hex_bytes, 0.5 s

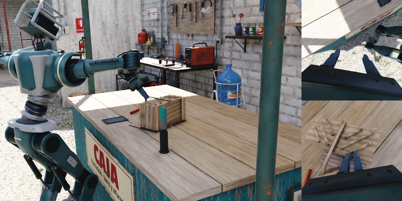R -39 419 1783, 60 79 -13, -20 -1 -98, 12. L -658 326 2193, 33 94 -9, -26 0 -96, 69. Base. Camera 599, -1 24 97, 100 3 0

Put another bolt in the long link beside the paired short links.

5B276864B7C33F888EE3F8008008008008008005E5800800800
